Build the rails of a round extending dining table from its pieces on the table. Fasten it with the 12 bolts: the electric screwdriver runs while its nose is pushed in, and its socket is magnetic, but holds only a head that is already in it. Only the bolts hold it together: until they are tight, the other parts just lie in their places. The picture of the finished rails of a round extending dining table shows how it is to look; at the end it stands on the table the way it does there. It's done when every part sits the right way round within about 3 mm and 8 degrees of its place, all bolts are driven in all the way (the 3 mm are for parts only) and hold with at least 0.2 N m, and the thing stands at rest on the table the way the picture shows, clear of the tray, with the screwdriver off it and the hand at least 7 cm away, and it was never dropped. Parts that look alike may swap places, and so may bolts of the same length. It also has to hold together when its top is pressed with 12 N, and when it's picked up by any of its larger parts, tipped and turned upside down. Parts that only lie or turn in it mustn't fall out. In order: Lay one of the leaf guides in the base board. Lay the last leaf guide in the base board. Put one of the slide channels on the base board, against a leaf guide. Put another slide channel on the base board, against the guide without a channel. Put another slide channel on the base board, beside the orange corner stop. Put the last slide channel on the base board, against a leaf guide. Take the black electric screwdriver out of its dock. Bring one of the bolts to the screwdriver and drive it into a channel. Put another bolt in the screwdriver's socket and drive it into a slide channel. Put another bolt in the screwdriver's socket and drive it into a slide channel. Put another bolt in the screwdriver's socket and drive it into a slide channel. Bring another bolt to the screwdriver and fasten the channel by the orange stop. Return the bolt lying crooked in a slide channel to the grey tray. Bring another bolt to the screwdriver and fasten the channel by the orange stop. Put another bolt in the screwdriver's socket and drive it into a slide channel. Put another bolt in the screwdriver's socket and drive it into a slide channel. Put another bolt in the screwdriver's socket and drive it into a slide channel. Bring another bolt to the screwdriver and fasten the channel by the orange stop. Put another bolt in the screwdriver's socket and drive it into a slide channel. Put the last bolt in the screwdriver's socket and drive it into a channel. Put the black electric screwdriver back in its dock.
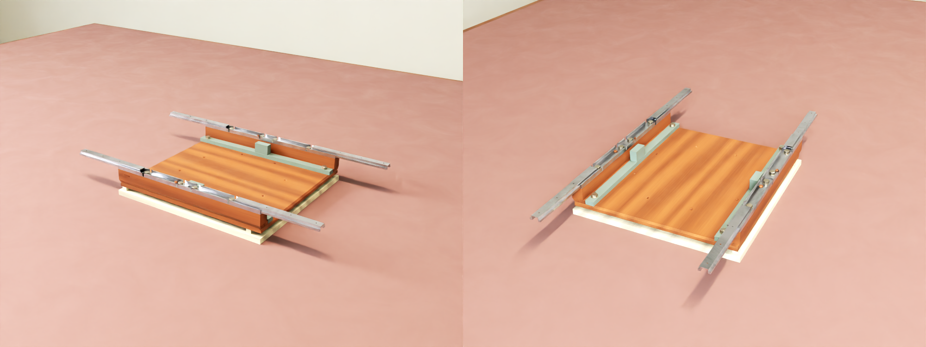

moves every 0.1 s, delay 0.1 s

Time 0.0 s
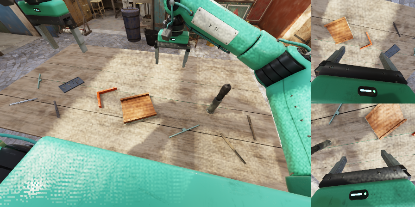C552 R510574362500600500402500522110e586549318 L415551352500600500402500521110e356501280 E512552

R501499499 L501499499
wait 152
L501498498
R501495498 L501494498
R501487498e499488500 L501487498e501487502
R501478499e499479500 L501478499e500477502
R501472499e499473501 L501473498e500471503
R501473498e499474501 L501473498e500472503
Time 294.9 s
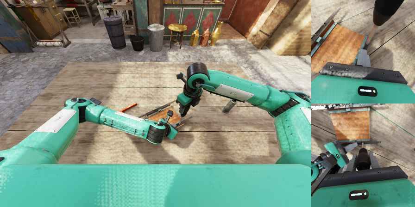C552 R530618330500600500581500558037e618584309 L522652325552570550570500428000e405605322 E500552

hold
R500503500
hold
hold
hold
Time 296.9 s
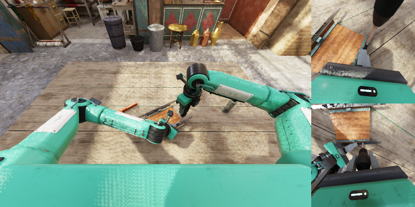C552 R530618330500600500581500559037e618584309 L522652325552570550570500428000e405605322 E500552

hold
hold
hold
Re494521497
hold
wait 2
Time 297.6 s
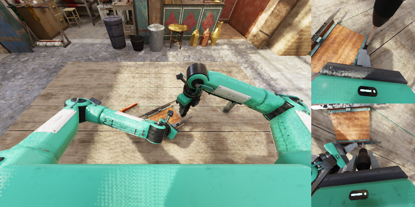C552 R530618330500600500581500558037e616589309 L522652325552570550570500428000e405605322 E500552

hold
hold
hold
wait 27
R500500500
R500496499e502491501
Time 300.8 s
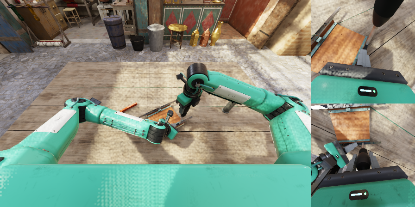C552 R530618330500600500581500558037e617589309 L522652325552570550570500428000e405605322 E500552

R500493499e503486503
R500491499e503485503
R500485499e502481505
R499478500e502474507
R498471500e502466508 L500498499
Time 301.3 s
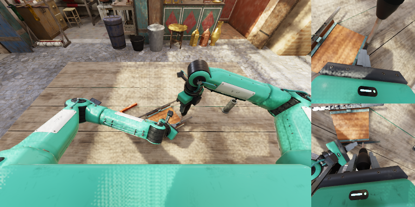C552 R530613330500600501581499558037e618580311 L522652325552570550570500428000e405605322 E500552

R498464500e502457508 L500490498500500500500
R499465499e503456505 L496480494
R500472499e503463502 L487475487
R500482500 L475474483498498498500
Re500491500 L463477482494494496500
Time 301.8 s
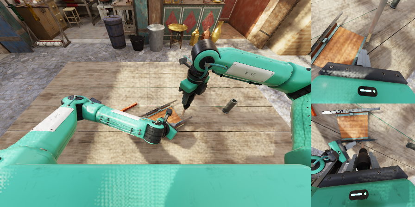C552 R530598330500600501581499558037e619561313 L519643322552570549570499428000e403601323 E500552

L455484494488486494500
L451495509481478491500
L450504520477473489500
L450505524477471489514
L450505525477469490506
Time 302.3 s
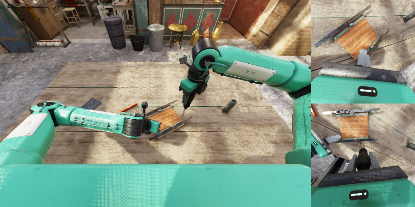C552 R530598330500600500582499558037e619561312 L495640324546577544587470460000e380600313 E500552

L451505524477469490500
L452504523479468491496
L452504522480468492500
L451504523480467493500
L452504524481467493504
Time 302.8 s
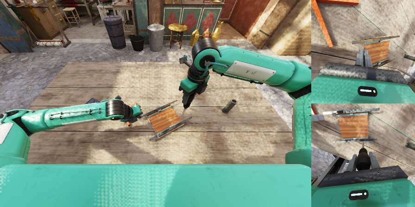C552 R530598330500600501582499558037e620561312 L467643339535587534581453535004e358595296 E500552

L453504524482466494500
L453504523482465495500
L453503523483465496500
L453502523484465497500
L453502523485464498500
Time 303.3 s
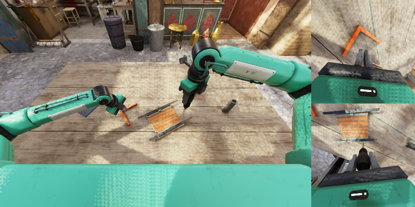C552 R530598330500600501582499558037e620561312 L442645352525594524536468588006e350590288 E500552

L452503524486463499503
L451503523487463500500
L449503522488463500500
L449503522489463501500
L451504523489463502500
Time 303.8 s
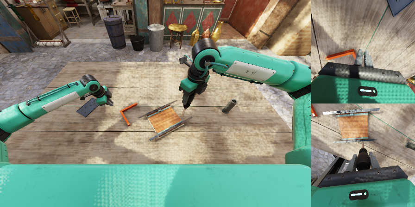C552 R530598330500600500582499558037e620561312 L418647364514598514477489597008e348588286 E500552

L453504524490462503500e505498512
L453504525491462504503
L453505524493463505500
L458508521494467505500
L469513515496476504500
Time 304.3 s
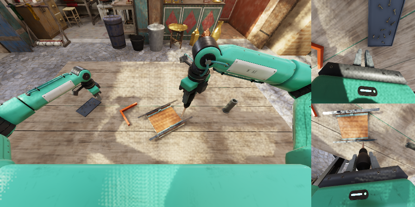C552 R530597330501600501582499558037e620560312 L391650378502600502417500556011e352587292 E500552

L484516507498487502500
L495513500
L499506498500499501500
L500500499
hold
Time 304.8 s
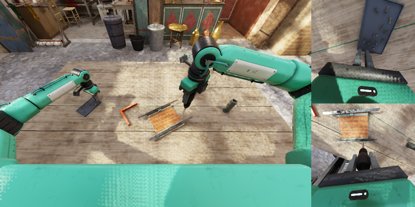C552 R530597330500600500581499558037e620560312 L386655380500600499411500546011e353589293 E500552

hold
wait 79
L500501497501501500503
L499507494501503500500
L498511492500504500495
L498512493
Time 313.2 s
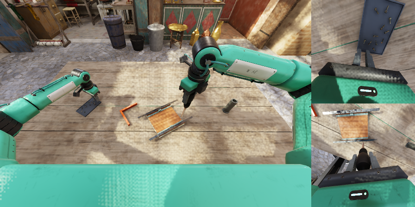C552 R530597330500600500582499558037e620560312 L386657379500600500413500548014e353590292 E500552

L499509496500501500500
L499505497
L499502496
L498500493
L498499492
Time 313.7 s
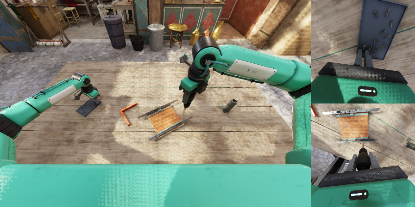C552 R530597330500600500582499558037e620560312 L385661377500600500413500550008e352591290 E500552

L498499494
L498499496
L499499498
hold
L501499499500500500492
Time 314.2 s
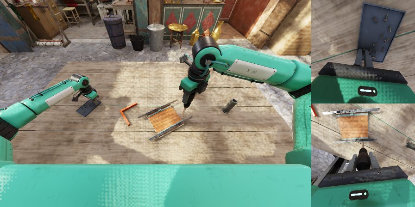C552 R530597330500600500582499558037e620560312 L384661375500600500413500550008e351590289 E500552

hold
hold
hold
hold
hold
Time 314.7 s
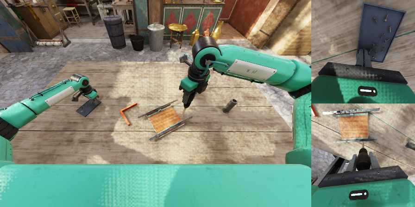C552 R530597330500600500582499558037e620560312 L384661375500600500413500550002e351590289 E500552

hold
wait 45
R499498497500505500500 L500493499
R497498496500514500500 L500482499
R493498494500524500500 L510472496499496497500e498490502
R491498493500532500500 L525468490496491493500
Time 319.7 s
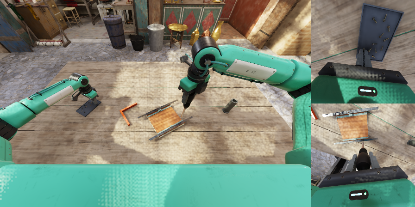C552 R530597329501600500586499550037e619560313 L384658375500600500413500550002e350589288 E500552

R489499492500537500500 L540474485493486490500
R489499491500540501500 L551485481490483487500
R490499491500540501500e492495506 L557495478487481486500
R490499492500539500500 L559498478486481487500e511513509
R491498493500534500500 L561498478485481487500
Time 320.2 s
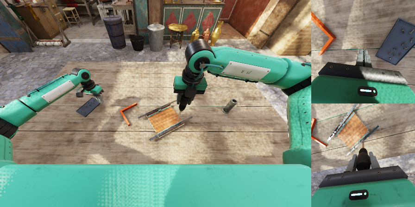C552 R524598326500600500599500486037e615558316 L405648367519597489406521525002e352590290 E500552

R493497494500525500500 L560497479485481487500
R496498496500515500500 L558497480484481488500
L558497480482482489500
R501499499 L558496481481483490500
L559496480480484490500e519518508
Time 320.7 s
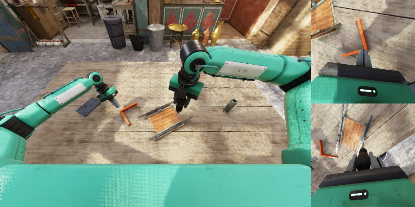C552 R521597324501600500586499449037e612557318 L438647355548583471412543478002e360600295 E500552

L558495480480485490500
L557495479479485491500
L557496478478486492500
L556497478477487492500
L556496479477488492500
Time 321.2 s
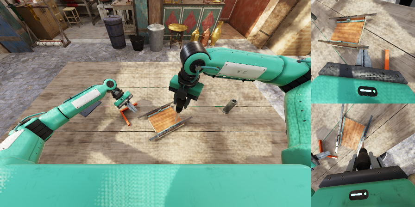C552 R521598324500600500586499450037e612557318 L466646345567563460428540444002e368609297 E500552

L556493480477490493500
L556492480476491493500e529521505
L556494480475492494500
L553495481477493494500
L548495482480495495500
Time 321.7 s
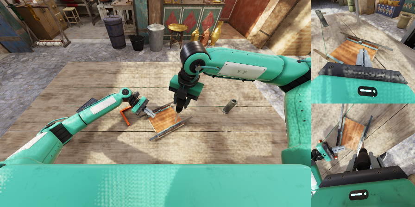C552 R521598324500600500586499450037e612557318 L498643334581531451445513417002e386624298 E500552

L540496483486497497500
L535497483492498498500
L529497484497499499500
L523498486
L516498490
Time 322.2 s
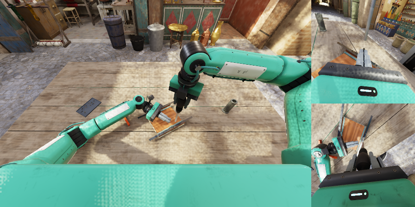C552 R521598324500600500586499450037e612557318 L516642326585518450449500414002e395630297 E500552

L508499495
L503499498
hold
hold
hold
hold
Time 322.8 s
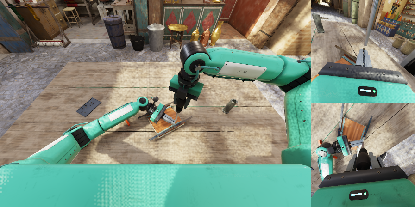C552 R521598324500600500586499450037e612557318 L521641324585518450449500414002e398631298 E500552

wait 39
L500495498
L500491497
L500491498
L500494499
L499497499
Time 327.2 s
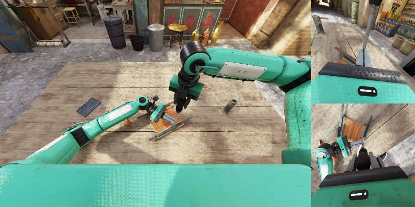C552 R521598324500600500586500450037e612557318 L521639323585518450449500414002e397630298 E500552

L499498498
hold
L500498498
L501498499
hold
L500497500
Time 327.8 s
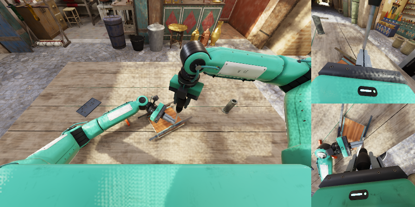C552 R521598324501600500586499450037e612557318 L521638323584518450449500414002e397630298 E500552

L499497499
hold
hold
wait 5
L499499500
hold
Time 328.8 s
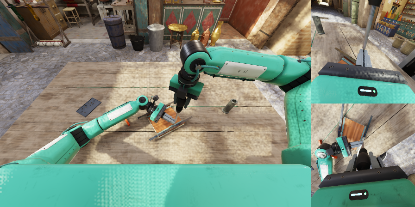C552 R521598324500600500586500450037e612557318 L521638323584519450449500414002e397630298 E500552

hold
R500500499500492500500 L500498498
R500500499500481500500
R499500499500475500500 L500498499
R499500499500474500500
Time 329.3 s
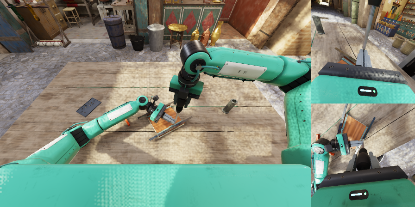C552 R521598324500600500595500470037e612558318 L521638323584519450449500414001e397630298 E500552

R499500499500474500500
R499499498500474500500
R500499498500473500500
R500499498500474500500
R500499499500474500500
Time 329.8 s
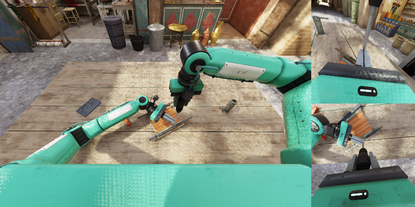C552 R521598324500600500599500513037e612559318 L521638323585518450449500414002e397630298 E500552

R499499499500474500500 L499499499
R499499499500474499500
R499499499500475499500
R500499499500482500500
hold
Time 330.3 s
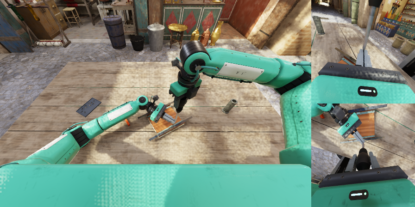C552 R520598324500600500583500555037e611560319 L521638323585518450449500414002e397630298 E500552

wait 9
L500500499500500500515
L500500499500500500509
hold
L499500499
hold
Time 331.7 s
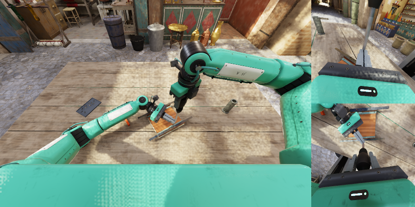C552 R520598324499600500582501558037e611561318 L521638323585518450449500414002e397630298 E500552

hold
hold
hold
L498498500
L490496504
L482496509502500502503e488490505
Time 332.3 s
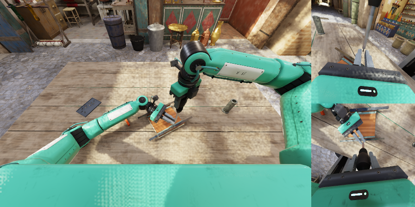C552 R520598324500600500582500558037e611561318 L520638323585518450449500414011e397630298 E500552

L480505512506500510500
R499500498 L483515512511500518493
R500508499 L489523509514500524500
R500517499 L493525507515500527494
R500525499 L494526506514500526500
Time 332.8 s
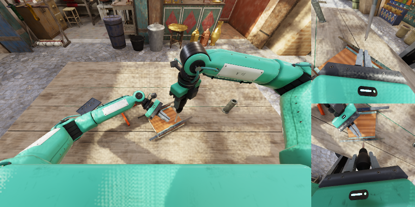C552 R520599324500600500582500558037e612562318 L513643329578543454449500414004e391620305 E500552

R499527499 L495524504512500520500
R498524499 L497522502508500512500
R498516499 L499519500
R499508499 L500514499
R499503499 L500509499
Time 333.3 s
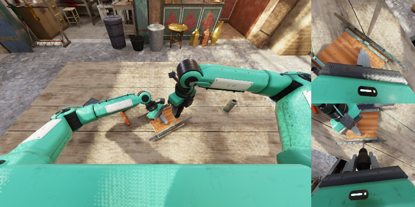C552 R520612324500600499582500558037e611569317 L511656331561571464449500414000e393613312 E500552

R500500499 L500506499
hold
hold
hold
hold
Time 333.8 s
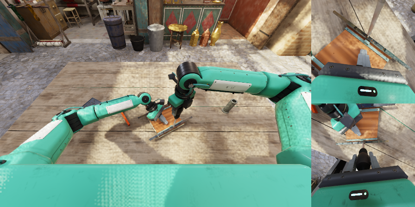C552 R520614324500600500582500558037e612570318 L511657331561570464449500414000e393614312 E500552

hold
hold
hold
hold
hold
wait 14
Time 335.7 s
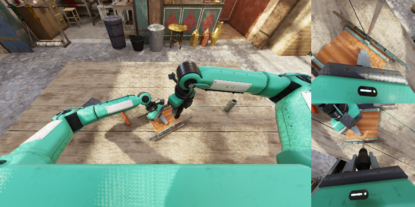C552 R520613324500600500582500558037e612570318 L511657331561570464449500414000e393614312 E500552

hold
hold
hold
hold
hold
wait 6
